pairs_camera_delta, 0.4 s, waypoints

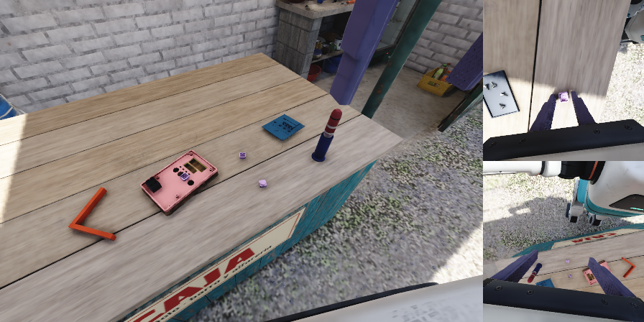R 166 -80 204, 0 65 76, -98 15 -12, 128. L -563 358 393, 0 65 76, 75 50 -43, 40. Base. Camera 552, 0 -65 -76

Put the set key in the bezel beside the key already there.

L: position x=+0 y=+0 z=+0 grip=-40 | base forward=+0 left=+0 turn_left=+0.0
